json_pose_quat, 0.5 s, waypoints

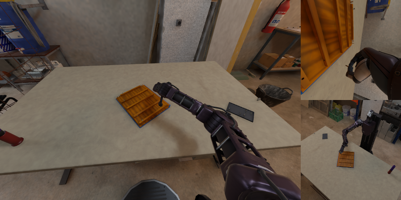R 660 -131 78, 48 -49 -73, 71 71 -1, 0, tips 15 34 90, 16 45 92, 6 37 56, -8 35 50, -18 34 45. Base. Head -5 45. Camera 132 -9 546, 70 -6 -71, -9 -100 0
{"arm": {"position": [0.660, -0.131, 0.078], "rotation": [0.340, 0.353, 0.859, -0.148], "gripper": 0.000, "thumb": [0.015, 0.034, 0.090], "index": [0.016, 0.045, 0.092], "middle": [0.006, 0.037, 0.056], "ring": [-0.008, 0.035, 0.050], "little": [-0.018, 0.034, 0.045]}, "base": [0.000, 0.000, 0.000], "head": [-0.091, 0.794]}

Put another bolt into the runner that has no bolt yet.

{"arm": {"position": [0.699, -0.081, 0.071], "rotation": [0.484, 0.309, 0.794, -0.198], "thumb": [0.015, 0.037, 0.089], "index": [0.017, 0.042, 0.090]}}
